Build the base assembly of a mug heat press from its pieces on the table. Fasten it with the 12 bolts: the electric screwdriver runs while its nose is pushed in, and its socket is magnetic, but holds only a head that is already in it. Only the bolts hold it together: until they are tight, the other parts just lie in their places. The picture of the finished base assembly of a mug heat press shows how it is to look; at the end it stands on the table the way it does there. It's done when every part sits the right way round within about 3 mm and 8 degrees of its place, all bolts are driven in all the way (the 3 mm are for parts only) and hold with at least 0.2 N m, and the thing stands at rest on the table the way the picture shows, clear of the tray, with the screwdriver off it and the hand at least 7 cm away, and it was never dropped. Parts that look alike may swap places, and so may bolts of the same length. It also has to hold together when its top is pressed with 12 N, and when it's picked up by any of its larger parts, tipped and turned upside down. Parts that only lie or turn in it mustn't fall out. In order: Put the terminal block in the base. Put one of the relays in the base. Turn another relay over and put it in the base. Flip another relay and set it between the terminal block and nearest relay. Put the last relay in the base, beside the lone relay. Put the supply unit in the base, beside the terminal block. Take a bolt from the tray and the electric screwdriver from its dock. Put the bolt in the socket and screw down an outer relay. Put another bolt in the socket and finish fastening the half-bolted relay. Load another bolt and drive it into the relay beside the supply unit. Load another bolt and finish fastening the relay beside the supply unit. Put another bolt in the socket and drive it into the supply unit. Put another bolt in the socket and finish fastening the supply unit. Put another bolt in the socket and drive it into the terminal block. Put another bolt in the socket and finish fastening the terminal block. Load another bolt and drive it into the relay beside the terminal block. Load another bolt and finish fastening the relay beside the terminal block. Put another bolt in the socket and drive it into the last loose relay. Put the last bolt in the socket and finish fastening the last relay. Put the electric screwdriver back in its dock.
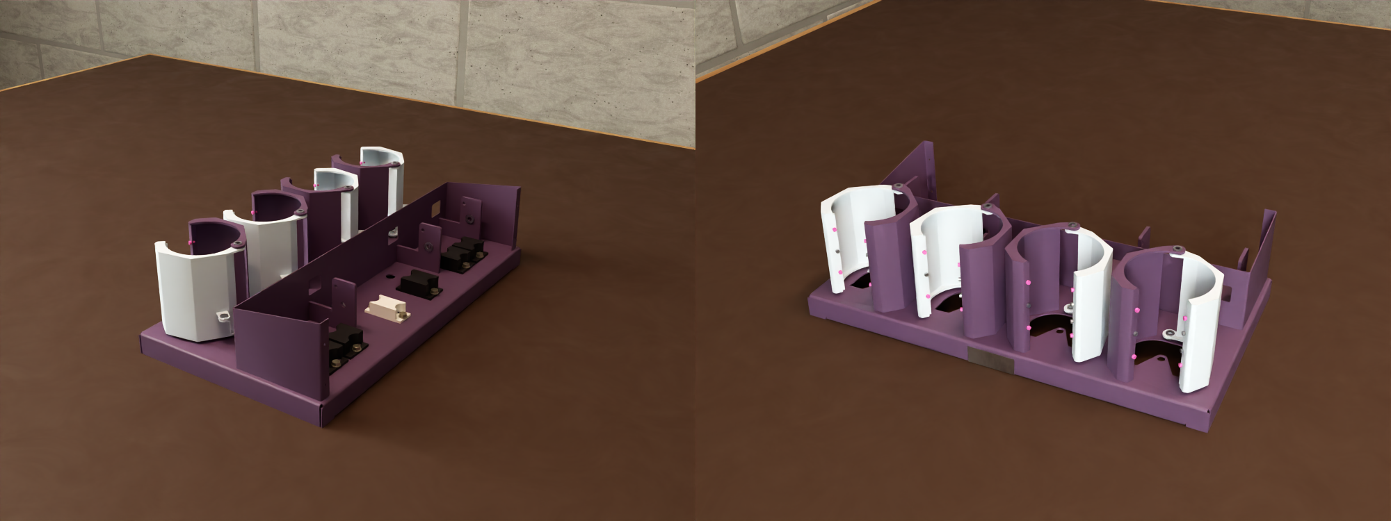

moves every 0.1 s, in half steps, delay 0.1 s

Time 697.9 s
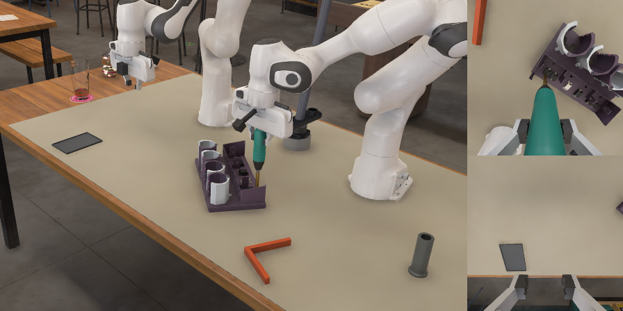C527 R424663697499600500572500430040e511554754 L528668608499600498429500570036e635568585

L500460500
L500432500
L500410500
L498394501
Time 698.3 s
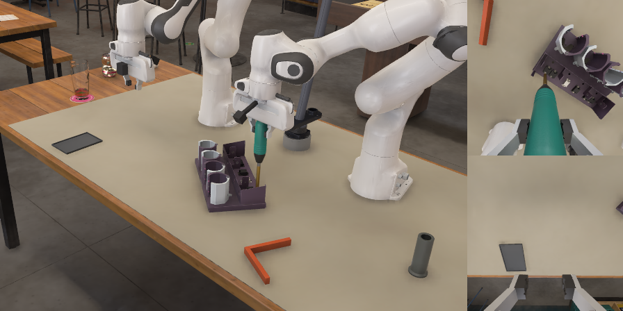C527 R424663697499600500572500430040e511554754 L529657608498600498429500570036e642571584

L498388501
L499388503
L501394502
L498418501
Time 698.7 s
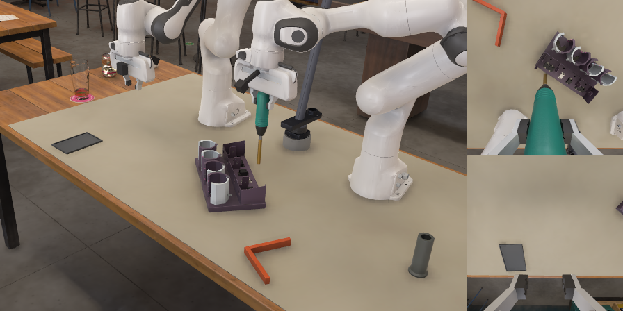C527 R424663697499600500572500430040e511554754 L529637608498600498429500570036e646572583

L497446499
L497474499
hold
hold
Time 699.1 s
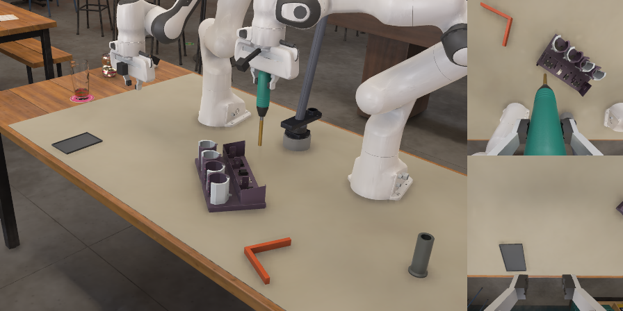C527 R424663697499600500572500430040e511554754 L528625608498600499428500570036e647572584

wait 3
L500498500
L501508497501502497500e499496506
L501526490504504495500
L502548480506506491500e491496501
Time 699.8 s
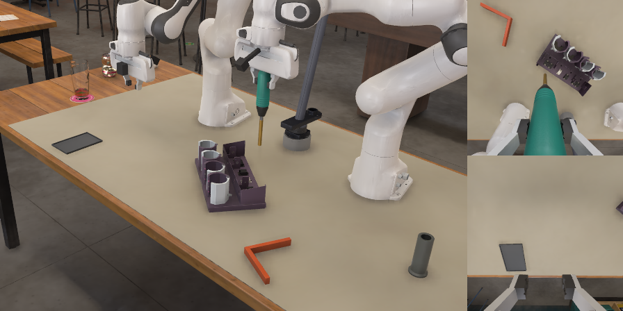C527 R424663697499600500572500430040e511554754 L528626608499600499429500570036e646572584

L504568469509508488500e487494501
L512586459509510485500e482490504
L524600448512510481500e477486509
L538608432513508475500e471478518
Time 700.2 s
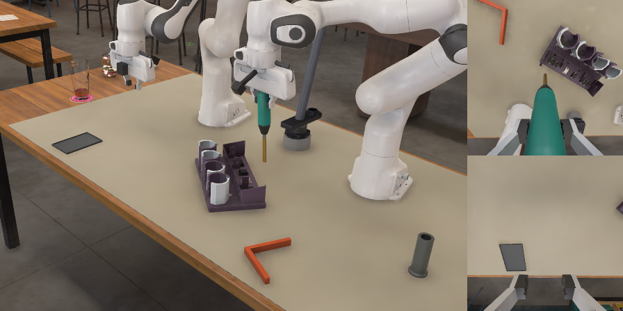C527 R424663697499600500572501430040e511554754 L529640602508600505434502575036e643571584

L554608417515506472500e462470530
L569594406517502471500e453462546
L578572405515498472500e442456559
L576548410513494475500e432458568
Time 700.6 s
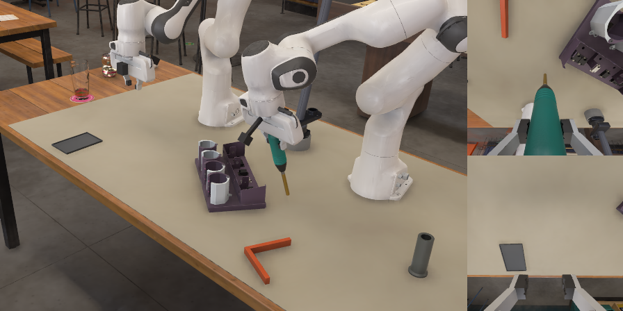C527 R424663697499600500572501430040e511554754 L540663586528595516438505579036e635565590

L573530417511494477500e424464568
L562514429509494480500e425474558
L549502446507496484500e443486540
L536496459503496489500e464494522
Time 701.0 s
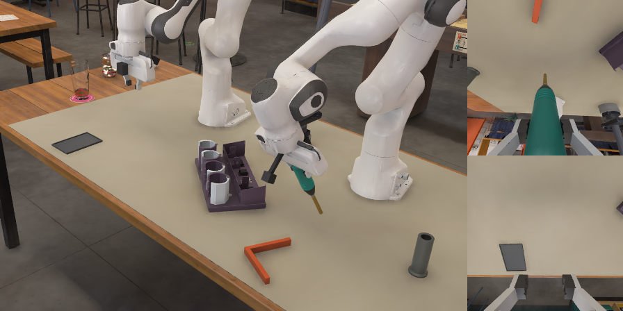C527 R424663697499600500572501430040e511554754 L556671568542587527436507577036e621558603

L531494467504496491500e480500505
L529494470504496491500e490502495
L526492474505498492500e496504490
L521492477503498493500e499504491
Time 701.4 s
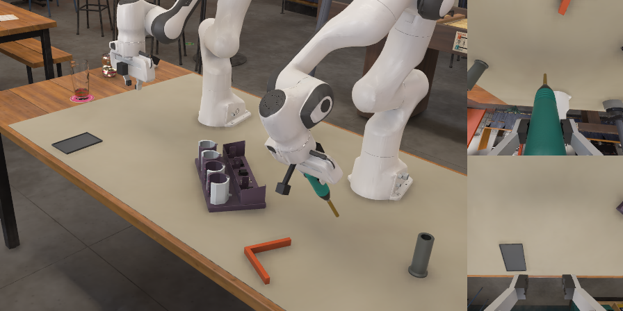C527 R424663697499600500572501430040e511554754 L563670560547583531434509575036e616557605

L517494482504498495500
L510496489
hold
L500498500499500498500
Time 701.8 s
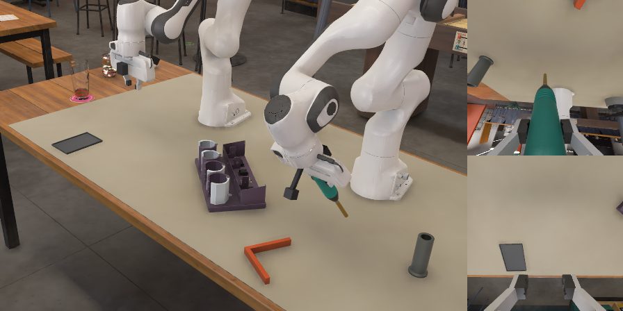C527 R424663697499600500572500430040e511554754 L567669557549581534434509574036e616558603

hold
hold
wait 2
L503496498e494498509
L511494491498500501500
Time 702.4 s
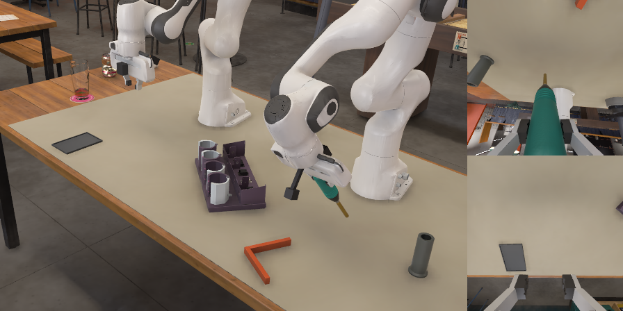C527 R424663697499600500572500430040e511554754 L567669557549581533434510574036e616558603

L518490480498498504500
L529486468495496508500e482488544
L542476458492494510500
L551464450488492512500
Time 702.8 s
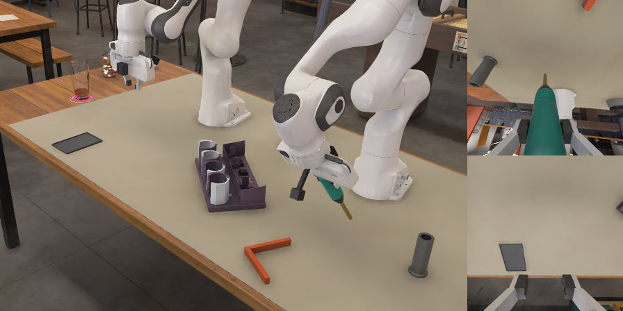C527 R424663697499600500572500430040e511554754 L571668553546583533432509573036e614556608

L561454443488492515500e483490564
L567442442486494516500
L572430441484494517500e499494559
L576416444484494517500
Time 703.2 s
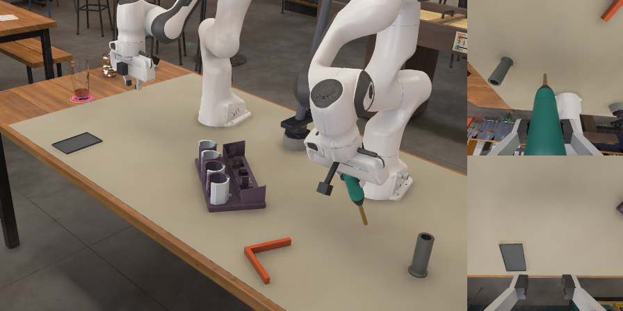C527 R424663697499600500572500430040e511554754 L585657540533591526427507569036e610554625

L583402448484496519500e511496556
L585390455482498520500
L587382465482498520500e520500556
L585380478483500518500
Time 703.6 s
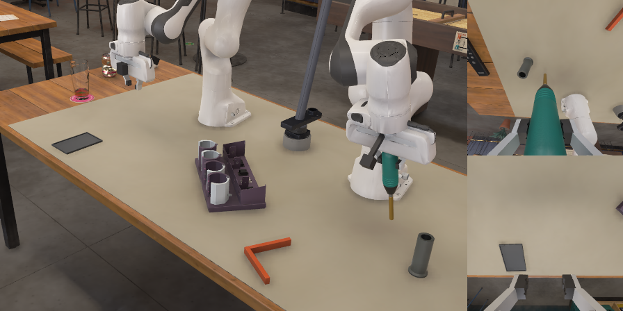C527 R424663697499600500572500430040e511554754 L600639530520596517425504566036e611553634

L583382489483504518500e523502549
L576390498484504517500
L569402505488504515500e522504536
L557418509490504511500
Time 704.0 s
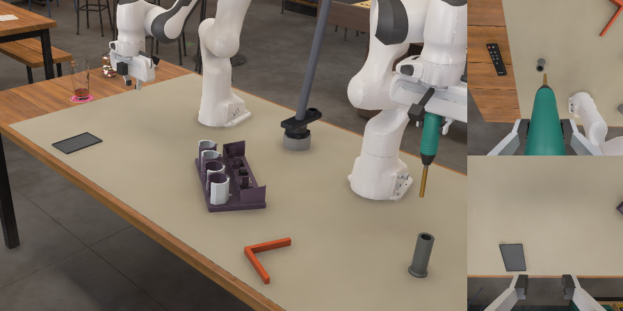C527 R424663697499600500572500430040e511554754 L617615527506600504426502568036e616554645

L544438510494504509500
L530458510496502505500
L515480505499502503500
L506492501
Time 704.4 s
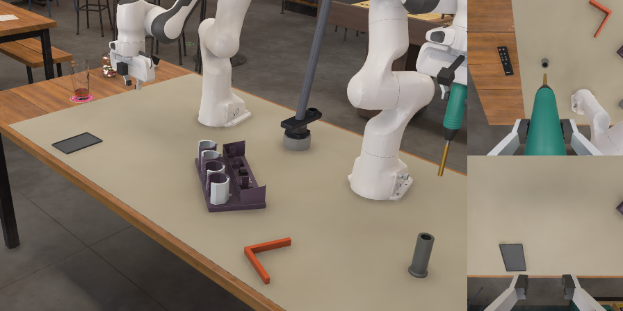C527 R424663697499600500572500430040e511554754 L628601530499600498428500570036e618554650

hold
hold
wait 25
L500500500
L500514500
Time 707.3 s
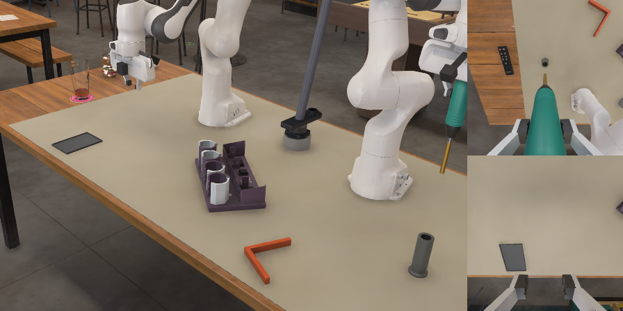C527 R424663697499600500572500430040e511554754 L628601530499600499429500570036e618554650

L502532499
L502558499
L503582501
L500598504
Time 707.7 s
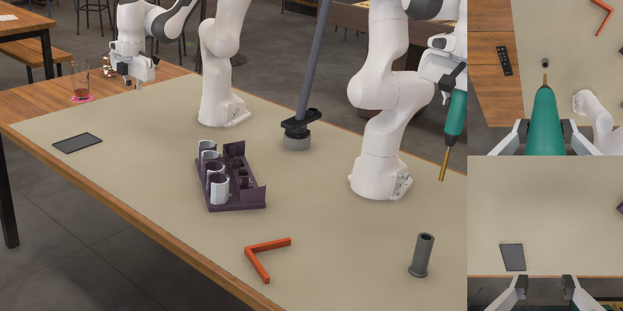C527 R424663697499600500572500430040e511554754 L628610529499600499429500570036e619554650

L499600506
L498594504
L498584501
L497570499
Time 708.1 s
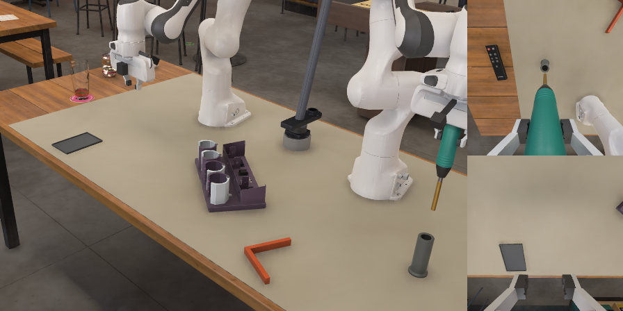C527 R424663697499600500572500430040e511554754 L628629530499600499429500570036e619554648

L499562498
L500560500
L502564499
L502570499
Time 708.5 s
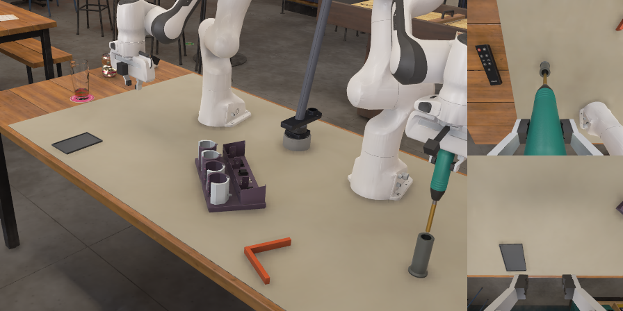C527 R424663697499600500572500430040e511554754 L628643530499600499429500570036e620553644

L502574499
L500574500
L500570500
L498556501
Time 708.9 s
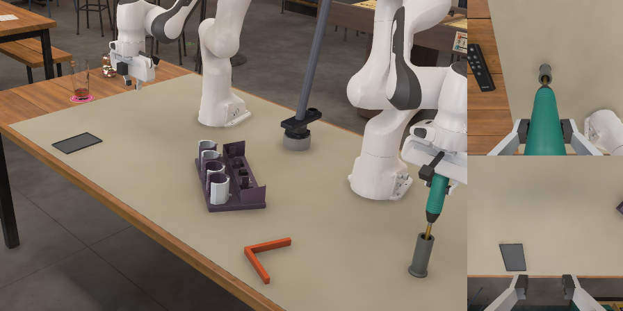C527 R424663697499600500572500430040e511554754 L628659530499600499429500570036e621552635

L498538504
L498522501
L500516500
L500510500
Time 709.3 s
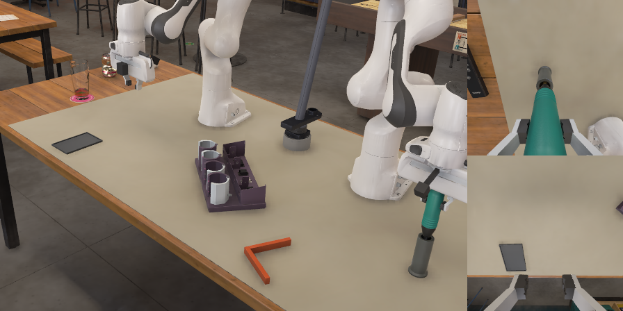C527 R424663697499600500572500430040e511554754 L628669530499600499429500570036e622552628

L498506501
hold
L500502500
L501502502
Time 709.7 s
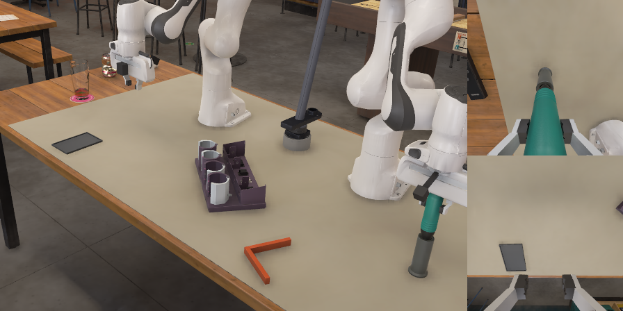C527 R424663697499600500572500430040e511554754 L628670530499600498429501570036e622552628

L501504502500500500526
hold
hold
hold
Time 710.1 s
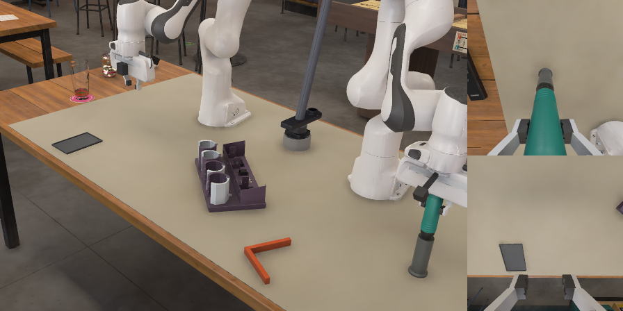C527 R424663697499600500572500430040e511554754 L628671530499600498429501570047e622552627

hold
hold
hold
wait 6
L500492500
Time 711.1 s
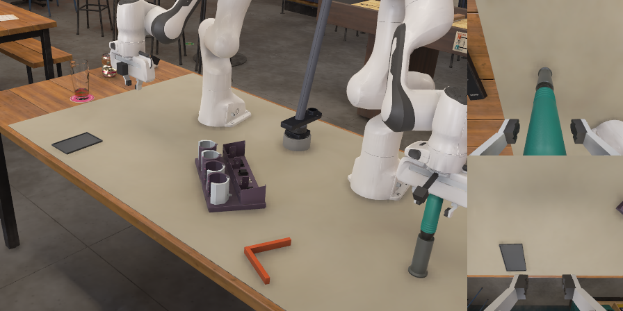C527 R424663697499600500572500430040e511554754 L628671530499600498429500570062e622552627

L500478500
L499458498
L499440498
L500430500
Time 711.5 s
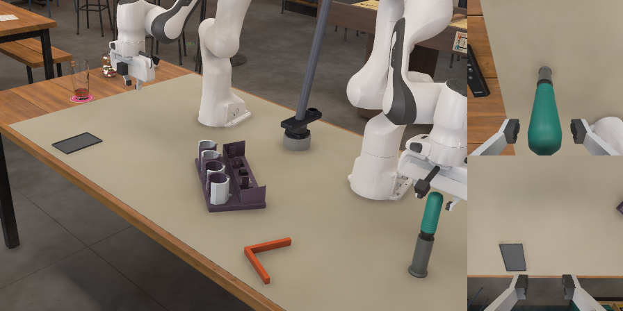C527 R424663697499600500572500430040e511554754 L628663530499600498429501570062e622552633

L500426500e488502545
L500436500
L500454500
L501476502
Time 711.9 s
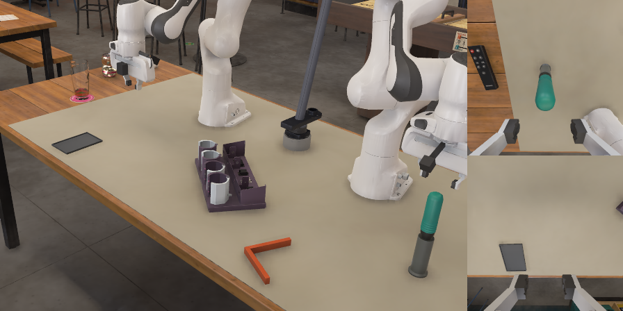C527 R424663697499600500572500430040e511554754 L628651530499600498429501570062e620553640

hold
hold
hold
hold
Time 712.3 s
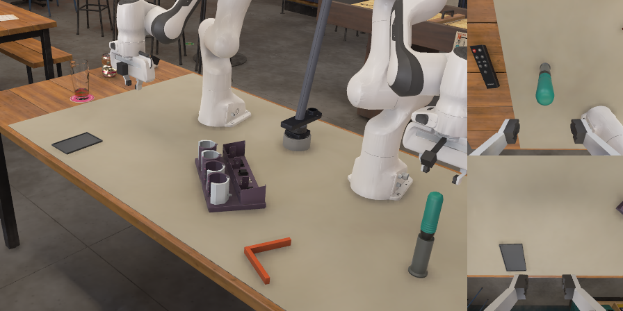C527 R424663697499600500572500430040e511554754 L628649530499600498429500570062e620553642

hold
hold
hold
hold
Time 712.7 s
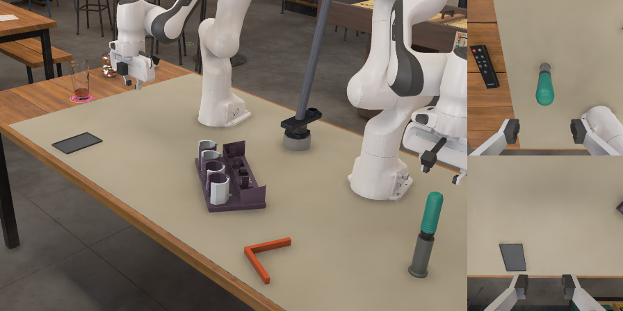C527 R424663697499600500572500430040e511554754 L628649530499600498429500570062e620553642

hold
hold
hold
hold
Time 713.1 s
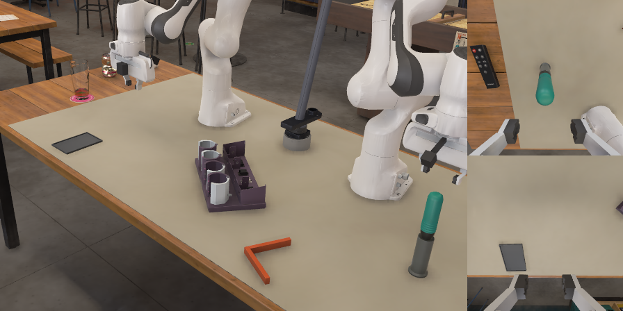C527 R424663697499600500572500430040e511554754 L628649530499600498429500570062e620553642

done
